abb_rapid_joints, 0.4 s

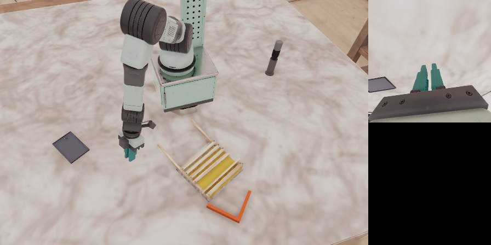R joints 31 45 -12 130 -22 -10 43, 297 -315 82, 15 -23 -96, 86 51 1, 13. Camera 901 -280 1010, -59 19 -78, 30 95 0
MoveAbsJ [31.2,45.1,-11.9,129.7,-21.8,-9.9,42.9], vmax, fine, tool0;
g_MoveTo 13.2;

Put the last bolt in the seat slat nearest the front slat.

MoveAbsJ [45.0,45.3,-3.9,125.6,-20.8,-3.7,47.7], vmax, fine, tool0;
